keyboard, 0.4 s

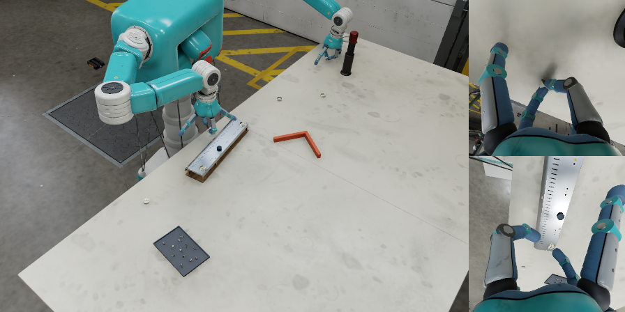R -84 952 1105, 0 100 0, 42 0 -91, 30, tips 0 -22 111, 95 0 110, 0 22 111, -96 0 108. L 434 1073 1747, -11 98 14, 59 18 -79, 0, tips 0 4 120, 76 0 122, 0 -4 119, -75 0 122. Base. Camera 1091, 0 70 71, 100 0 0

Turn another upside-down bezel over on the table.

R> x1 L> d4 f1 s5 k2 l1 thumb 0 2 2 middle 0 -3 2
